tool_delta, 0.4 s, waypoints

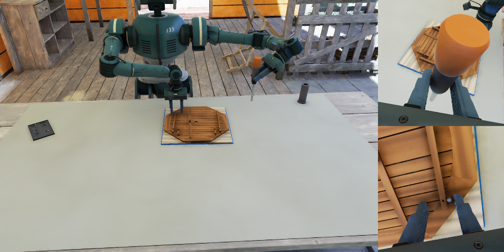R -74 760 1290, 1 100 0, -100 1 -1, 40. L 292 547 1219, -79 60 -16, -21 -1 98, 29. Base. Camera 793, -1 55 83, 100 1 0

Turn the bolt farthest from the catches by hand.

R500500497 L501500500500500500471 B500500500
